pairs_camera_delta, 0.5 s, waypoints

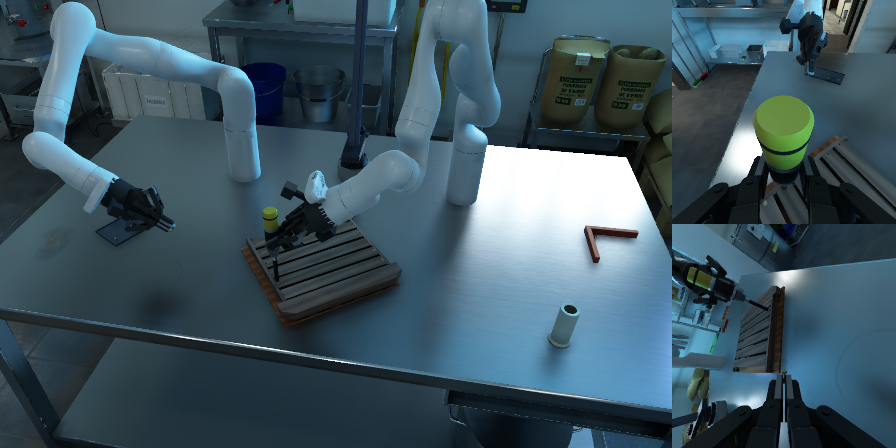R -407 -2 1285, 83 53 20, -56 80 20, 2. L -126 28 1171, -80 41 44, 12 -61 79, 31. Camera 914, 0 -79 -61

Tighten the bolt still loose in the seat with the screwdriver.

R: position x=+40 y=+14 z=-21 rotation rx=-29.7 ry=-6.6 rz=-13.9 grip=-2 | L: position x=+0 y=+0 z=+0 grip=-31
